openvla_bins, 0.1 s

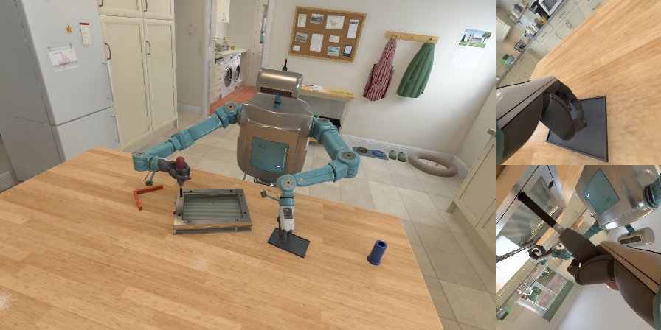R -241 46 1014, 65 42 -64, 76 -31 57, 0, tips 35 63 103, 20 36 70, 5 35 69. L 132 293 1001, -10 87 48, -16 -49 86, 0, tips 18 -39 106, 20 -52 108, 7 -44 70. Base. Camera 1501, 10 -87 -48

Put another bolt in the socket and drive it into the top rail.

128 130 129 128 128 128 0 128 128 128 128 128 128 128 128 128 128 128 128 128 128 128 0 128 128 128 128 128 128 128 128 128 128 128 128
